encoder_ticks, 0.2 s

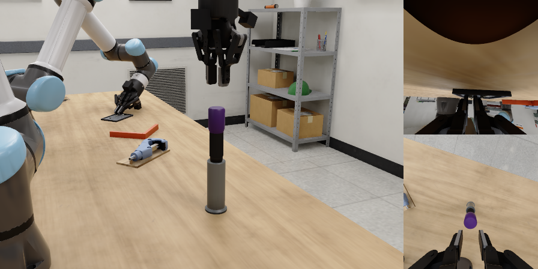R joints -10 -12 109 96 90 -27, 476 -357 1055, 0 0 -100, 30 -96 0, 28. L joints -39 36 96 77 90 3, 454 566 787, -63 -52 -57, 66 -75 -4, 9. Camera 148 -1066 1163, 37 89 -29, 92 -38 0
1934,1907,3284,3143,3071,1738,28,1605,2454,3144,2919,3068,2086,9

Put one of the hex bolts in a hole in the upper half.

1934,1907,3284,3143,3071,1738,28,1604,2452,3147,2921,3069,2086,0
